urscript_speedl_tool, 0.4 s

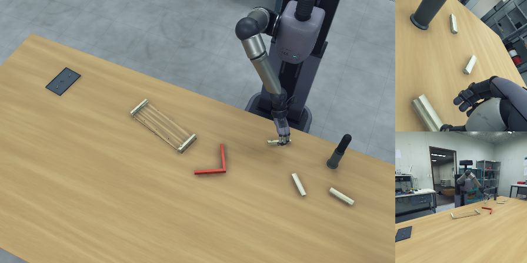R 344 1495 904, 0 100 0, 23 0 -97, 31, tips 13 17 104, 18 61 105, 4 61 105, -11 62 102. Base. Camera 1552, -1 85 53, 100 1 0

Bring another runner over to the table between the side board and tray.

speedl(in_tool([-0.003, -0.001, 0.000, 0.00, 0.00, 0.00]), a=5)
rq_move(156)
set_thumb([0.000, 0.000, 0.000])
set_index([0.000, 0.000, 0.000])
set_middle([0.000, 0.000, 0.000])
set_ring([0.000, 0.000, 0.000])
set_base([0.001, -0.003, 0.000])
